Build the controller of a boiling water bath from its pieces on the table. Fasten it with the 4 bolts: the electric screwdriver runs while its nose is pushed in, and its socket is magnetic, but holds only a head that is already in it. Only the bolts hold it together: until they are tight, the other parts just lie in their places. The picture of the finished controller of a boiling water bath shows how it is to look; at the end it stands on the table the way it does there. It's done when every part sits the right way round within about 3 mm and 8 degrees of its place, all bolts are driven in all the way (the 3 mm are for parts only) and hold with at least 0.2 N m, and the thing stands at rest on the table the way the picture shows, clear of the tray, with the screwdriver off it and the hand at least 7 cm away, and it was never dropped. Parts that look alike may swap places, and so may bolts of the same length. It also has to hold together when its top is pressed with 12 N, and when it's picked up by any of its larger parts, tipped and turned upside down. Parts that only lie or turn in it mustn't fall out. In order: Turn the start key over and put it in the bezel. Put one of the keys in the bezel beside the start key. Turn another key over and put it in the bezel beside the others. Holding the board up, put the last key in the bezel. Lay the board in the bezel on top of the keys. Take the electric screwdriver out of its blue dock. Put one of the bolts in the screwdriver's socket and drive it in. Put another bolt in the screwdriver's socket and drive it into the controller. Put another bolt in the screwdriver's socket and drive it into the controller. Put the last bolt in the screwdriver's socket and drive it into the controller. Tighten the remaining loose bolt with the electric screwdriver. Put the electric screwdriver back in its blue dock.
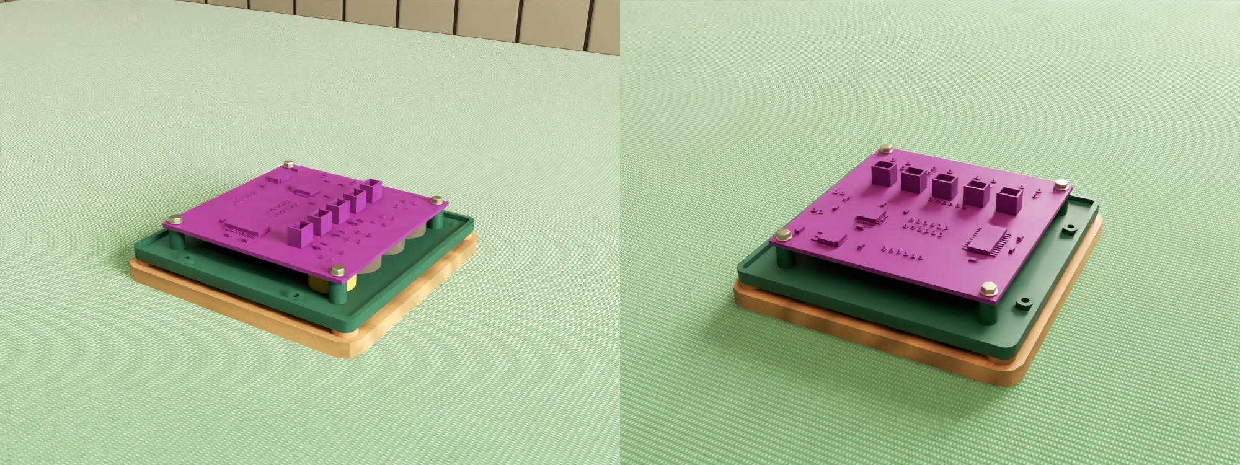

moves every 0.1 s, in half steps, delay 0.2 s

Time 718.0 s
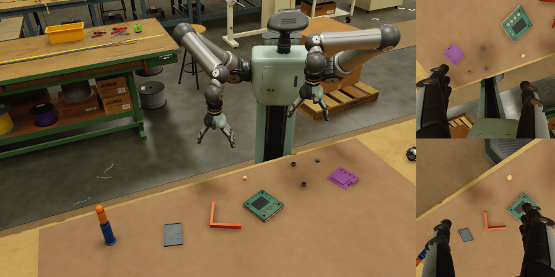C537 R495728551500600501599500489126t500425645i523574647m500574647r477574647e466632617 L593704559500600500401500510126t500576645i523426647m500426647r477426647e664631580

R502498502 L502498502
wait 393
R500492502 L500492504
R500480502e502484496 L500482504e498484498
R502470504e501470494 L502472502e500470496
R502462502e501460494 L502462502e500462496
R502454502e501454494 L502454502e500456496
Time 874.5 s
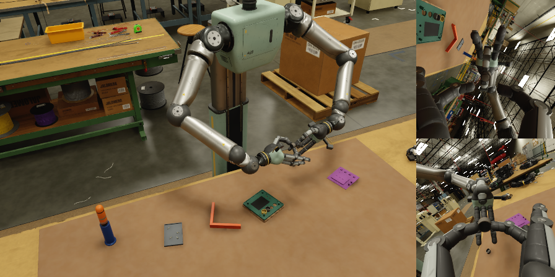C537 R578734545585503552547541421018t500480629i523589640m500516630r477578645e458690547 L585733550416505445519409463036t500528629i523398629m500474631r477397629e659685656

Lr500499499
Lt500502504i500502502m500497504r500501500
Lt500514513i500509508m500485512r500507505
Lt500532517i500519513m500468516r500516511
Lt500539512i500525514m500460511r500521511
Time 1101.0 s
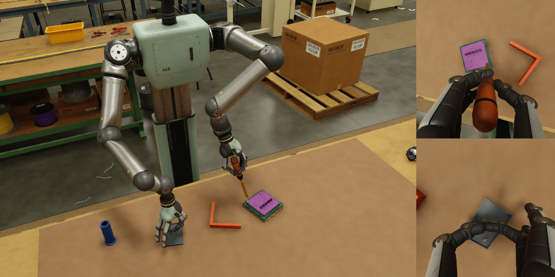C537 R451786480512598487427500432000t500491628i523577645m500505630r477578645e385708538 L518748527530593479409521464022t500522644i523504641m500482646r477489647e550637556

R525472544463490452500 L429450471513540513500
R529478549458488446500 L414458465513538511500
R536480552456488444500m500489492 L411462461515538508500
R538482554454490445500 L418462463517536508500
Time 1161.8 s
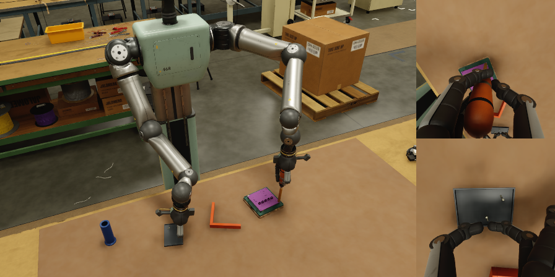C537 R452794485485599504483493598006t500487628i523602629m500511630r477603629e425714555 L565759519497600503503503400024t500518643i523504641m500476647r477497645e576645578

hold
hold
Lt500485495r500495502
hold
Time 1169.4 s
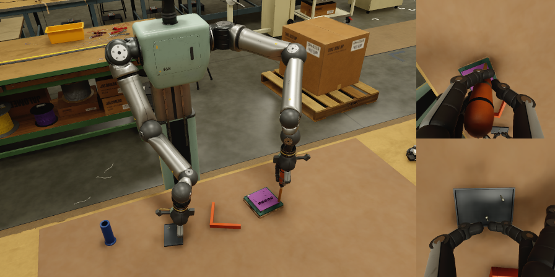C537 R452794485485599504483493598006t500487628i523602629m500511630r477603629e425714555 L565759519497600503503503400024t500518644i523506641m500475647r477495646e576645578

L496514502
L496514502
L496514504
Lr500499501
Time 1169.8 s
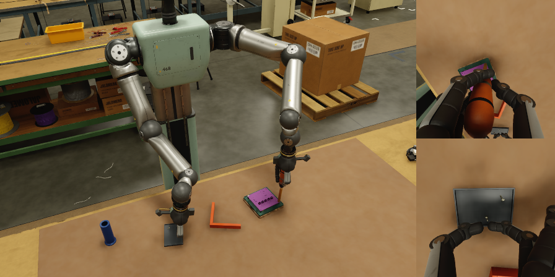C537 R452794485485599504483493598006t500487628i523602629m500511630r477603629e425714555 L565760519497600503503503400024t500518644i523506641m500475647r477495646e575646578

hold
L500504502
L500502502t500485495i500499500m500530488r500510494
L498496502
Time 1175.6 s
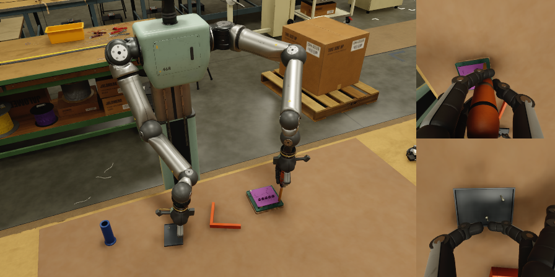C537 R452794485484599504483493598006t500487628i523602629m500511630r477603629e425714555 L565760519497600503503503400024t500519645i523506643m500477647r477506641e575646578

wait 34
Li500499500
hold
hold
hold
Lt500481492
hold
hold
hold
hold
hold
hold
hold
hold
hold
hold
hold
hold
hold
hold
hold
L498500500
L498506502
L498512502
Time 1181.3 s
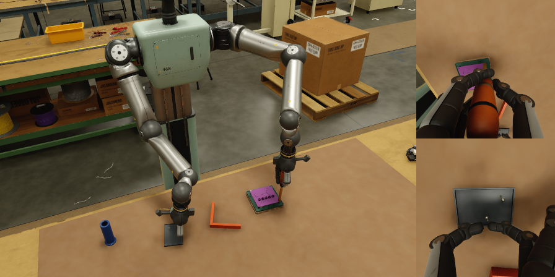C537 R452794485484599504483493598006t500487628i523602629m500511630r477603629e425714555 L565760519497600503503504400024t500519645i523506642m500477647r477506641e575646578

L498514502
L496514502t500482493
L498512504i500503498m500529488
L498512504m500530488
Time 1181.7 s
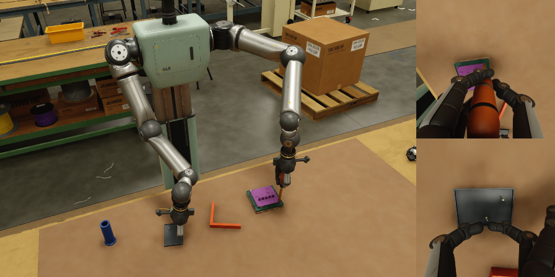C537 R452794485485599504483493598006t500487628i523602629m500511630r477603629e425714555 L565762519497600503504503400024t500519645i523505642m500477647r477506641e575647578

hold
L501510506i500501500m500530488
L501504506i500500501
L501498506i500499501
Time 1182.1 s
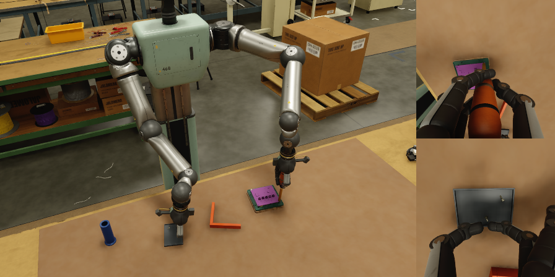C537 R452794485485599504483493598006t500487628i523602629m500511630r477603629e425714555 L565762519497600503503503400024t500519645i523508641m500477647r477506641e575647577

L498494504
L498494504
hold
hold
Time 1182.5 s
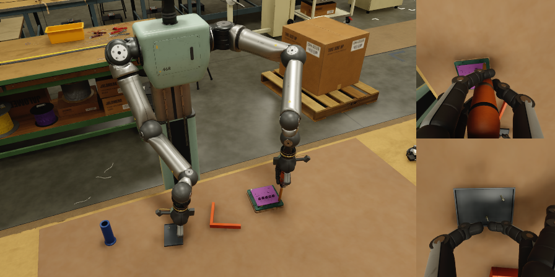C537 R452794485485599504483493598006t500487628i523602629m500511630r477603629e425714555 L565761519497600503503504400024t500519645i523507642m500477647r477506641e575647578

hold
hold
hold
hold
hold
hold
hold
hold
hold
Li500499501
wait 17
Li500499500
hold
hold
hold
hold
hold
hold
hold
hold
Li500499501
hold
hold
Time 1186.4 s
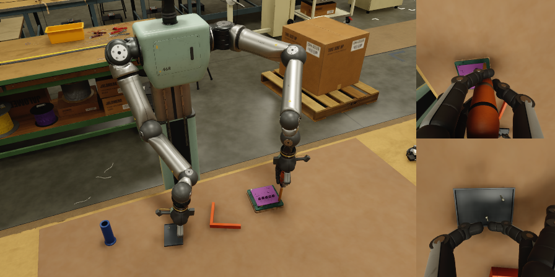C537 R452794485485599504483493598006t500487628i523602629m500511630r477603629e425714555 L565761520497600503503504400024t500519645i523505643m500477647r477506641e575646578

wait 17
L496500502
L494498505498500496500
L493498507495500494500
L489498509495500492500
L485498512493500489500
L481498514490500485500
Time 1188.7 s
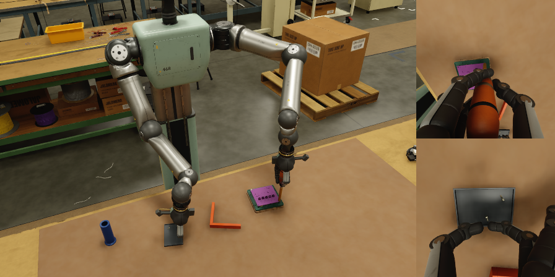C537 R452794485485599504483493598006t500487628i523602629m500511630r477603629e425714555 L564760520500600501503501400024t500519645i523505643m500477647r477506641e576646579

L479498514488500485500
L477500514488500485500
L479500514490500485500
L479500514490500485500
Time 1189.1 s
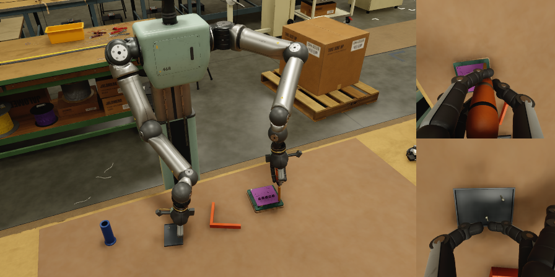C537 R452794485485599504483493598006t500487628i523602629m500511630r477603629e425714555 L561760523510599494503494400024t500519645i523505643m500477647r477506641e578645582

L477500513488500485500
L479502514489500487500
L481500514491500487500
L483500512493500489500
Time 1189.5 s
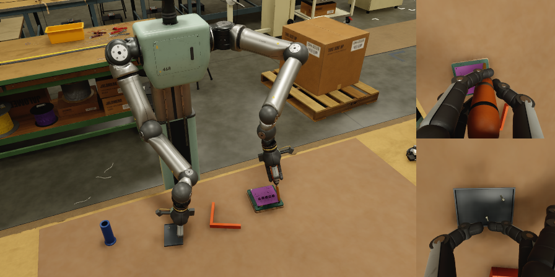C537 R452794485484599504483493598006t500487628i523602629m500511630r477603629e425714555 L557761525521597486502485401024t500519645i523505643m500477647r477506641e578646582

L487498507495500492500e491500487
L490494505
L496488502
L498484502
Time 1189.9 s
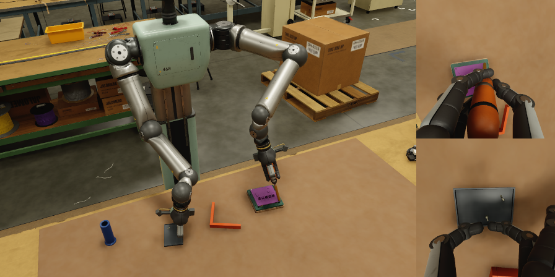C537 R452794485484599504483493598006t500487628i523602629m500511630r477603629e425714555 L555761527528594481500480402024t500519645i523505643m500477647r477506641e577646580

L498482502
L496486500
Li500504497
hold
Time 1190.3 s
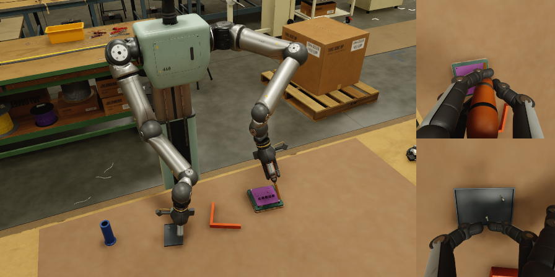C537 R452794485484599504483493598006t500487628i523602629m500511630r477603629e424715555 L555759527528594481501480402024t500519645i523505643m500477647r477506641e577645580

hold
Li500501500
Li500499501
Lt500481492
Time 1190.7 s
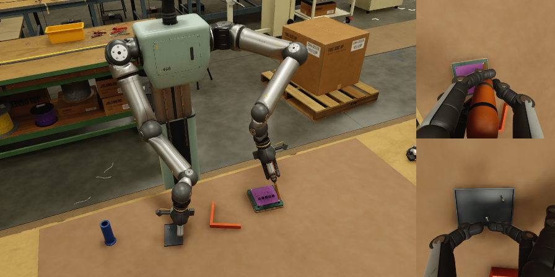C537 R452794485484599504483493598006t500487628i523602629m500511630r477603629e425714555 L555759527528594481501481402024t500519645i523508641m500477647r477506641e577645580

hold
L498496502
hold
hold
Li500499501
hold
hold
hold
hold
hold
Li500499500
hold
hold
hold
hold
hold
hold
Li500499501
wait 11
Lt500482493
hold
hold
hold
hold
hold
hold
hold
hold
hold
Li500499501
hold
Li500499500
Li500504497
hold
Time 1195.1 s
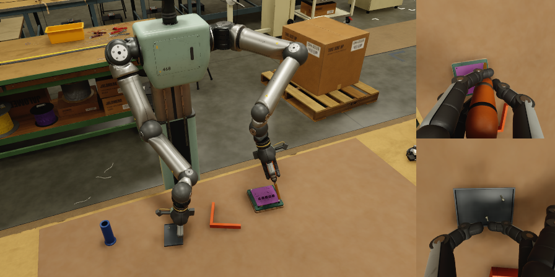C537 R452794485484599504483493598006t500487628i523602629m500511630r477603629e425714555 L555759527528594481501481402024t500519645i523505644m500477647r477506641e577645580

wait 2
Li500500499
Li500499500
Lt500481493i500499501
Lt500482493i500501500
hold
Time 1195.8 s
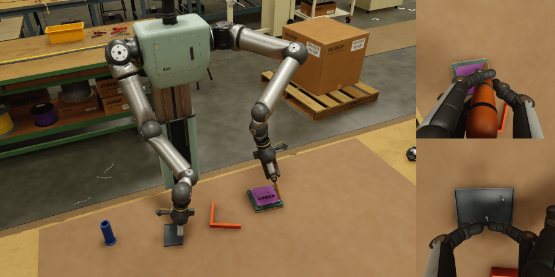C537 R452794485484599504483493598006t500487628i523602629m500511630r477603629e425714555 L555759527528594481501481402024t500519645i523508641m500477647r477506641e577645580

hold
hold
hold
hold
hold
hold
Li500499500
hold
hold
hold
hold
hold
hold
hold
hold
hold
Li500499501
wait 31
L498492502
L498476502
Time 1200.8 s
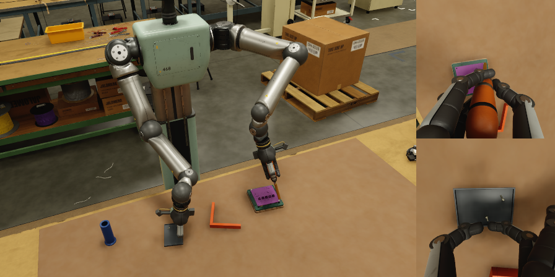C537 R452794485484599504483493598006t500487628i523602629m500511630r477603629e425714555 L555759527528594481501481402024t500519645i523507642m500477647r477506641e577645580

L496454500500500502500
L494428501505500508500
L482420504509500511500
L451436511511502513500i500502499e493464493
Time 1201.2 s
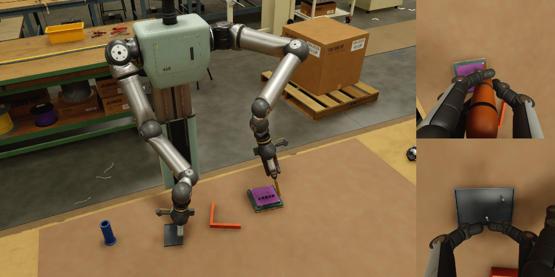C537 R452794485484599504483493598006t500487628i523602629m500511630r477603629e425714555 L555752527526595482501481402024t500519645i523507642m500477647r477506641e578642582

L419462517512502515500
L399482519512502515500
L393494519512502515500i500500499
L396498521511500513500i500499500
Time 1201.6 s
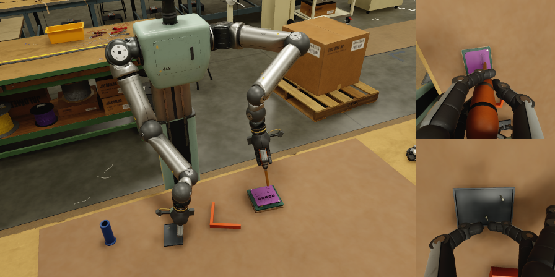C537 R452794485484599504483493598006t500487628i523602629m500511630r477603629e425714555 L542741529516598489501489401024t500519645i523508641m500477647r477506641e578635582

L402502521509500513500i500500499e463508458
Re504496498 L412510520509502513500i500501500
L427518518509502511500
L451526513507500507500
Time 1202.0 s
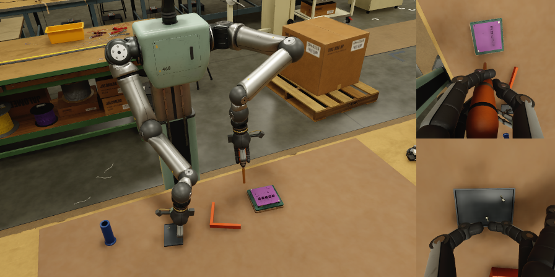C537 R452794485484599504483493598006t500487628i523602629m500511630r477603629e425714555 L523742533507600496501496400024t500519645i523508641m500477647r477506641e571636573

L471532509502500504500
L485540508i500499500
L493542507
L496540504
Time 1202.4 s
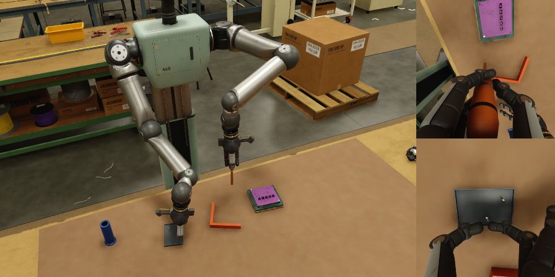C537 R452794485485599504483493598006t500487628i523602629m500511630r477603629e425714555 L511749536501600501501501400024t500519645i523508641m500477647r477506641e566642568

L500540502
L500540502e491522495
L498540502
L498534502
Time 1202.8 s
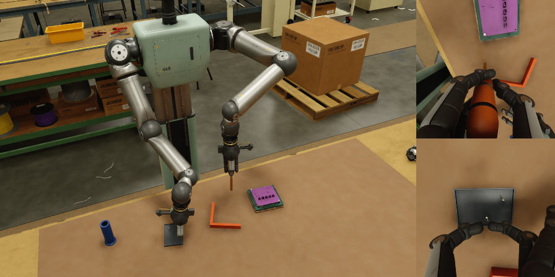C537 R452794485485599504483493598006t500487628i523602629m500511630r477603629e424714555 L511759536501600501501501400024t500519645i523508641m500477647r477506641e564648567

L500524502
L498510502
hold
hold
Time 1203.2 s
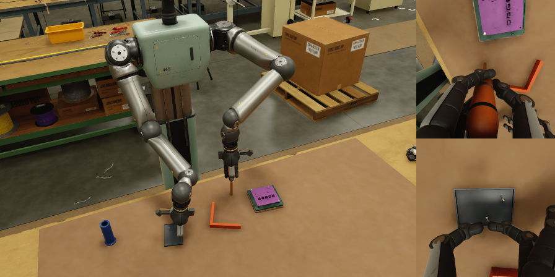C537 R452794485485599504483493598006t500487628i523602629m500511630r477603629e424715555 L511766537501600501501501400024t500519645i523508641m500477647r477506641e563653566

hold
Li500499501
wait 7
L498498502
L498500502
L498502502
L500504502
L500504502
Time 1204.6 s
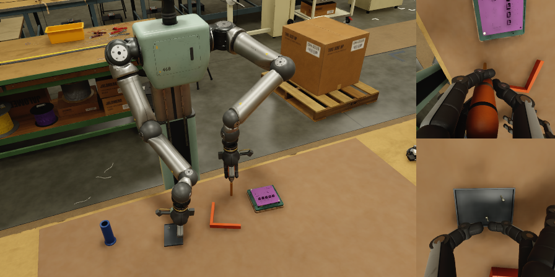C537 R452794485485599504483493598006t500487628i523602629m500511630r477603629e424715555 L511766537501600501501501400024t500519645i523507642m500477647r477506641e563653566

L498502504
L496502504
L496502502
L498502500
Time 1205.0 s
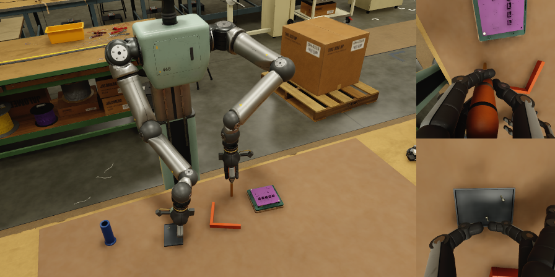C537 R452794485485599504483493598006t500487628i523602629m500511630r477603629e424715555 L511767537501600501501501400024t500519645i523507642m500477647r477506641e563654566

L498496502
hold
hold
hold
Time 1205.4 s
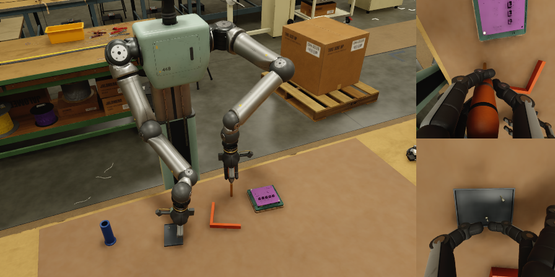C537 R452794485485599504483493598006t500487628i523602629m500511630r477603629e424715555 L511768537501600501501501400024t500519645i523507642m500477647r477506641e563654566

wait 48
L498498502t500486495i500497502m500523492r500497501
L498500502t500490496i500495503m500520494r500495502
Lt500493497i500494503m500518495r500494503
Lt500495498m500516496r500494503
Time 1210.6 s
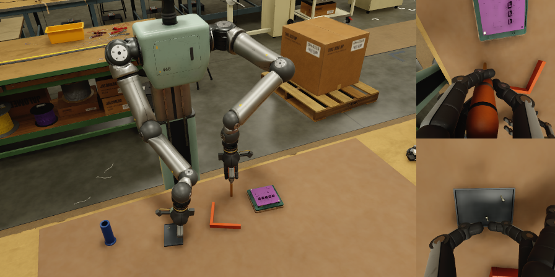C537 R452794485485599504483493598006t500487628i523602629m500511630r477603629e424715555 L511768537501600501501501400024t500519645i523506642m500477647r477506642e563654566

Lt500495498i500497501m500515497
Lt500495498i500498501m500513497
Li500498501
Lt500495499i500498501m500511497r500497501
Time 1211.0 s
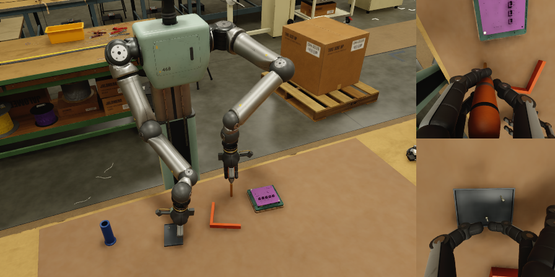C537 R452794485485599504483493598006t500487628i523602629m500511630r477603629e424715555 L510768537501600501501501400025t500521646i523501645m500478648r477500645e563654566

hold
Lt500495499
Lm500510498
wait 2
L500502502i500499500
L500506502
L500508502
L498508502
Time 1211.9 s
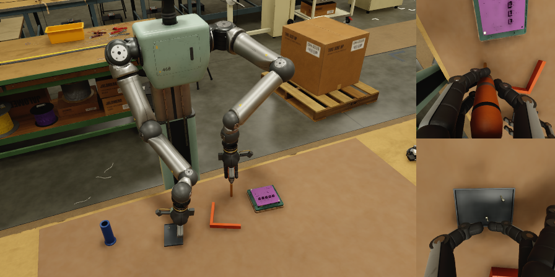C537 R452794485485599504483493598006t500487628i523602629m500511630r477603629e424715555 L511768537501600501501501400026t500523646i523499646m500479648r477497645e563654566

L498508502
L500508502
L500510502
L500510502
